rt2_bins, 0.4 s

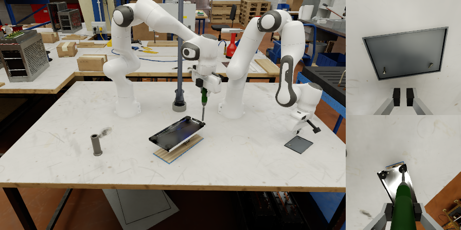R 363 126 299, 0 0 -100, 86 52 0, 31. L 363 657 59, 2 -8 -100, 55 -83 7, 10. Camera 1457 -22 805, -86 -1 -51, -2 100 0

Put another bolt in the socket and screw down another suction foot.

0 128 128 128 128 128 128 190 125 157 121 144 125 118 223
